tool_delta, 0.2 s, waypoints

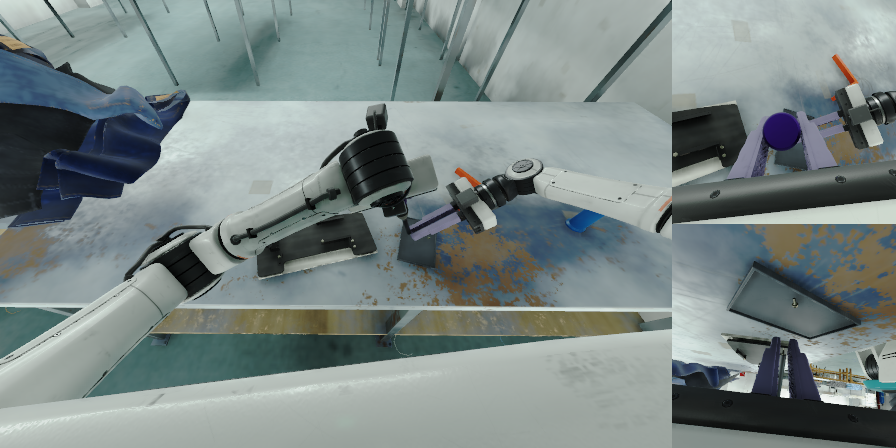R 207 488 328, -78 61 -15, 19 0 -98, 12. L 127 347 324, 34 75 56, 91 -41 1, 37. Base. Head -6 54. Camera 532, 0 81 59, 100 0 0

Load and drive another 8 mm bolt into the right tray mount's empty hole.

R502501488500500500510 L500501499500500500464 B500500500
